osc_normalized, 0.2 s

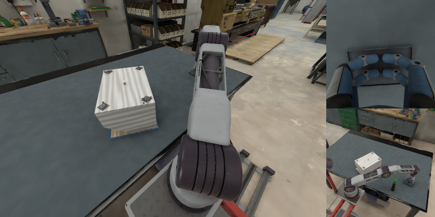R 736 -613 5, -20 4 -98, 17 99 0, 7, tips 18 -11 131, 18 12 131, -18 11 131, -18 -11 130. Base. Camera 311 138 439, 53 -45 -72, -65 -76 0

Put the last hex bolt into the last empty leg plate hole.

[0.000, 0.000, 0.041, 0.000, 0.000, 0.000, 0.89, 0.000, 0.000, 0.000, 0.000, 0.000, 0.000, 0.000, 0.000, 0.000, 0.000, 0.000, 0.000, 0.000, 0.000, 0.000]
